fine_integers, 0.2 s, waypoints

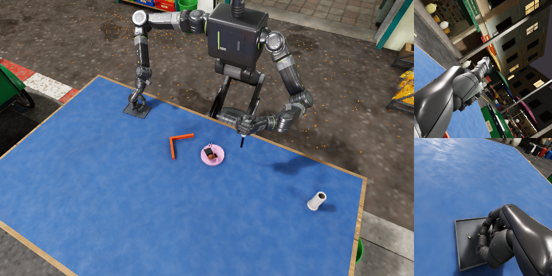R 487 -387 7, 16 30 -94, 88 -47 0, 0, tips 18 38 106, 20 51 108, 6 43 69, -10 40 61, -21 39 55. L 552 219 338, 2 -98 21, -99 -4 -11, 0, tips 65 -95 79, 22 -48 87, 5 -41 80, -11 -37 76, -29 -47 75. Base. Camera 1176 413 1065, -52 -27 -81, -45 89 -1
48735,-38661,739,-25158,-15032,-4428,0,1780,3844,10587,2039,5093,10772,647,4332,6925,-986,3994,6123,-2072,3945,5527,55234,21911,33795,10102,-11181,14099,0,6504,-9545,7890,2170,-4840,8666,524,-4052,8032,-1081,-3737,7568,-2889,-4679,7521,0,0,0

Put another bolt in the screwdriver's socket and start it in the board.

48809,-38686,1320,-25149,-15042,-4444,0,1801,4362,10294,2027,4572,10374,647,4332,6625,-986,4094,5823,-2072,3945,5327,55240,21888,33829,10126,-11215,14087,0,6384,-9564,7968,2176,-4751,8231,522,-4068,7544,-1090,-3807,7188,-2896,-4683,7427,-6,-10,1
